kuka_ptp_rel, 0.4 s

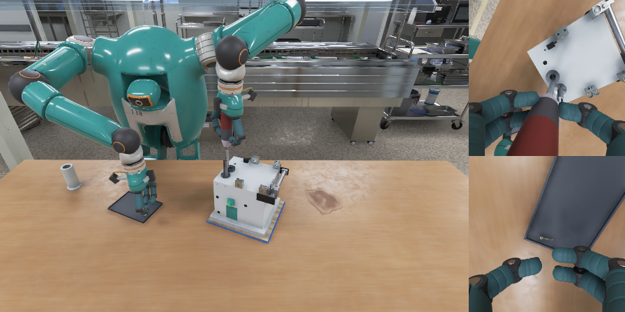R joints 99 24 -95 81 -89 63 75, 461 55 38, 1 8 -100, -100 -3 -1, 11, tips 0 -14 130, 12 14 131, -12 14 131. L joints 132 83 -118 106 -60 78 71, 425 303 259, -12 -5 -99, 83 54 -13, 21, tips 0 19 128, 12 -16 130, -12 -21 129. Torso joints 460. Base. Camera 1057 323 607, -84 0 -54, 0 100 0

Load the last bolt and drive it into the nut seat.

R: PTP_REL {A1 -3.24, A2 -0.86, A3 0.16, A4 -3.93, A5 1.84, A6 -0.56, A7 -1.87}
R: GRIP(7.9)
R: SET_thumb({thumb_x 0.0, thumb_y -0.5, thumb_z 0.2})
R: SET_index({index_x 0.0, index_y 0.1, index_z -0.1})
R: SET_middle({middle_x 0.0, middle_y 0.1, middle_z -0.1})
L: PTP_REL {A1 -0.57, A2 -0.22, A3 -0.06, A4 0.00, A5 -0.26, A6 -0.61, A7 0.00}
L: GRIP(6.1)
